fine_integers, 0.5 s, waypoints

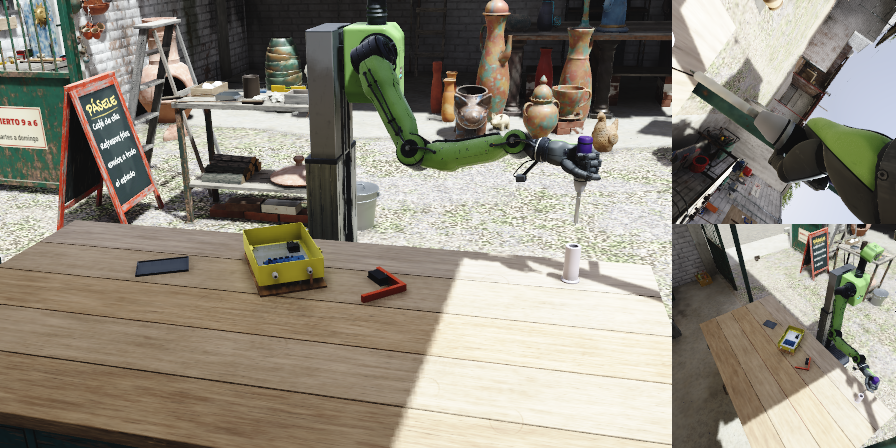R 703 -517 1082, 55 -84 -5, 83 55 -6, 0, tips 37 64 102, 19 34 72, 6 33 71, -9 30 65. Base. Camera 536 -2216 1590, -26 89 -37, 96 27 -3
70341,-51653,108187,7546,15056,-8033,0,3677,6386,10241,1944,3426,7234,583,3324,7142,-880,3003,6541,0,0,0

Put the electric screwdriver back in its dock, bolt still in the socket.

70274,-51502,104112,7650,15037,-8077,0,3434,6633,10133,2162,4538,5454,483,4525,5744,-1011,4377,5403,9,0,-1
